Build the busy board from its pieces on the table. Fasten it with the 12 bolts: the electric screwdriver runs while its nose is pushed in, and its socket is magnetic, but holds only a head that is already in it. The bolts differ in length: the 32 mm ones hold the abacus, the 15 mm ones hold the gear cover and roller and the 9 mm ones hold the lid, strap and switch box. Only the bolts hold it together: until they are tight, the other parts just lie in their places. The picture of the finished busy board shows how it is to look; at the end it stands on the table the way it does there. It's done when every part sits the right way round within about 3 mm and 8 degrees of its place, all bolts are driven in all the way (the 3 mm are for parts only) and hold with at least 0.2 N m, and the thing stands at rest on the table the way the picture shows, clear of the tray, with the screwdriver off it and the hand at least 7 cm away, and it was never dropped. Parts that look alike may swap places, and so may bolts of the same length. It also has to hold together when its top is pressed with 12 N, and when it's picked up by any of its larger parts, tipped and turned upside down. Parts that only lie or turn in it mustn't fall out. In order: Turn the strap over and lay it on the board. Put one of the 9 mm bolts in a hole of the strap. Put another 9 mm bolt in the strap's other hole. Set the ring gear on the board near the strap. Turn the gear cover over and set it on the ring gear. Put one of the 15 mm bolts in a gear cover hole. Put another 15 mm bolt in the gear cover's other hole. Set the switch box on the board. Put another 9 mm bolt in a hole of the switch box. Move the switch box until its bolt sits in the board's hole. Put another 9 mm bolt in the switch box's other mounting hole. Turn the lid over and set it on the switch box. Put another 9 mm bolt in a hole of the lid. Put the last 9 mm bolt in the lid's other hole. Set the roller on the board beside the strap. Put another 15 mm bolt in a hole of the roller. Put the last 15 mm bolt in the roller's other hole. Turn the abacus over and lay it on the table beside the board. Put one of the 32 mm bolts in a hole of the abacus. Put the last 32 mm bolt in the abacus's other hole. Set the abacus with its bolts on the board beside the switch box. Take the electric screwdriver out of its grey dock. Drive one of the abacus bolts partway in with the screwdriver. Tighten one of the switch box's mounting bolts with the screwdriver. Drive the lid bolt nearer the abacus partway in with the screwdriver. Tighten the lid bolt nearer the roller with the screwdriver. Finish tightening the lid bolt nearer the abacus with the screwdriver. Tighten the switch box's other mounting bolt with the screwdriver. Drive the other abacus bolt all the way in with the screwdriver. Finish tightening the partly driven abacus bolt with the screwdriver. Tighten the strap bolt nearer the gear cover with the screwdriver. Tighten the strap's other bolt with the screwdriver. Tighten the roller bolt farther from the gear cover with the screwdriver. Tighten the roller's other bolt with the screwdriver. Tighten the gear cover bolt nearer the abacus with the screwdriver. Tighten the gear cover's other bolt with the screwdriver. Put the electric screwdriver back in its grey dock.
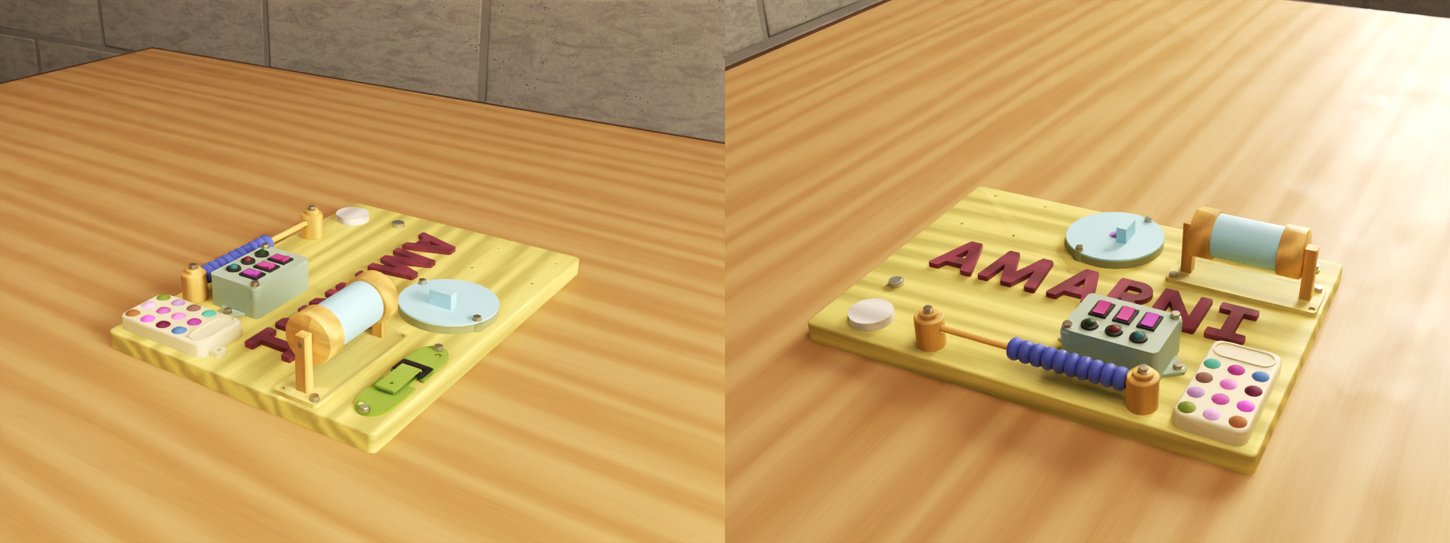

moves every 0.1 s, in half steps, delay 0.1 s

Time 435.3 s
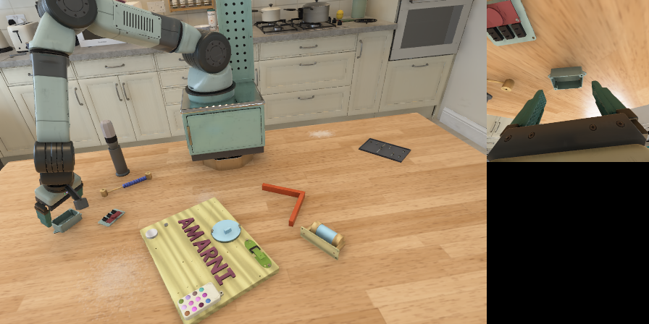C533 R365631407458588524454502411088e403510432

hold
hold
hold
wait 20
R500504500498500501493
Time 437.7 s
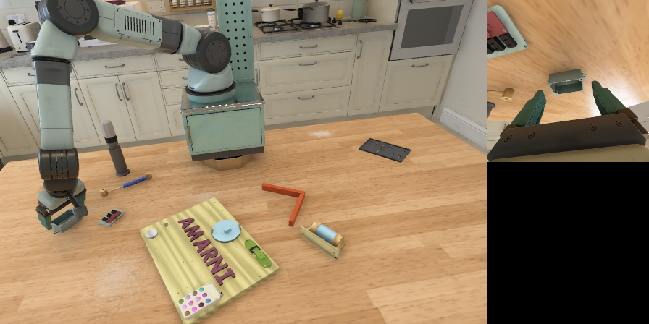C533 R365633407457587525451501413088e403511431

R498510501
R499518503500500500492
R496522502
R496522502
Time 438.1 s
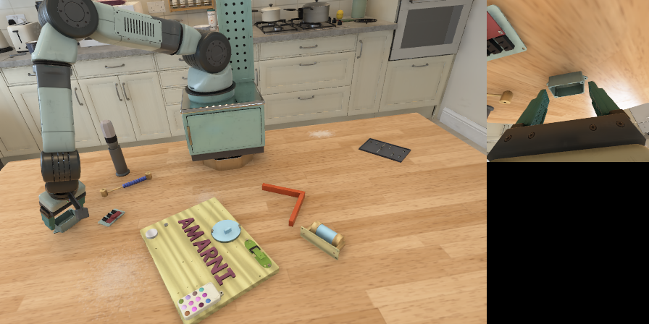C533 R364636407457587525451500413077e403514430

R496516502
R499510503
hold
hold
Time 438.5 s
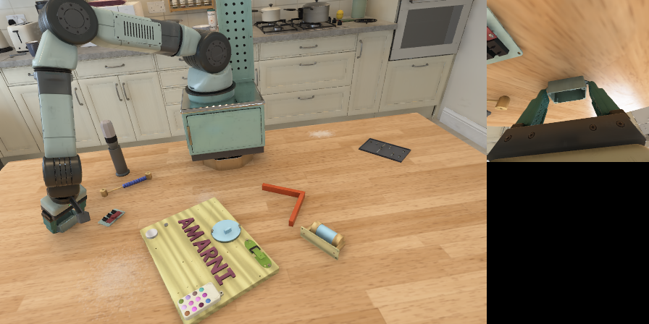C533 R364638408457587525451500413077e402515430

R500500500500500500477
hold
hold
hold
